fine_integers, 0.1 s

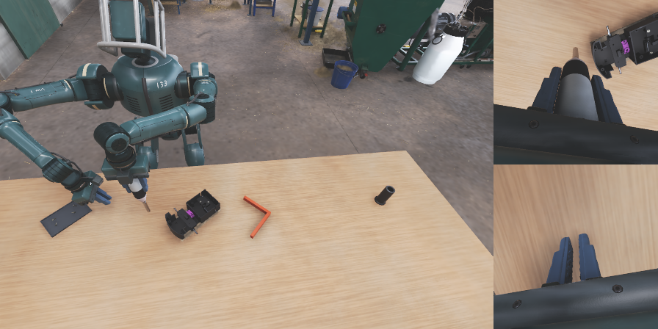R 451 -176 64, -4 33 -94, 100 0 -5, 10. L 545 -1 249, 0 0 -100, 1 100 0, 37. Base. Camera 1007 229 863, -64 15 -75, 16 99 6
45106,-17554,6351,-20262,-20130,-2971,1005,54537,-113,24901,-195,-31397,-35,3659,0,0,0

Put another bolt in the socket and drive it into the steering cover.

45239,-22901,5891,-21259,-20564,-2002,1260,54616,-24,25007,-195,-31399,-30,0,4,0,-1
